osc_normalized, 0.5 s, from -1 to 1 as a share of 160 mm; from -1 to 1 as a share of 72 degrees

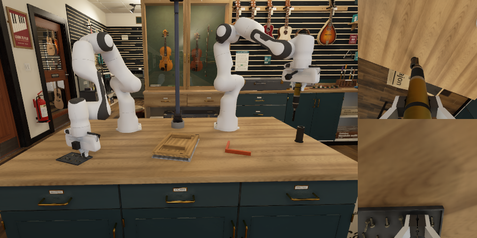R 508 -487 20, 0 0 -100, 42 91 0, 2. L 339 678 326, 0 0 -100, -91 -40 0, 31. Camera 1476 -18 463, -97 2 -26, 2 100 -1

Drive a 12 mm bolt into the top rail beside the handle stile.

[-0.103, 0.244, 0.245, 0.140, 0.118, -0.502, 1.00, 0.212, -0.556, 0.131, 0.000, 0.000, 0.000, 1.00]
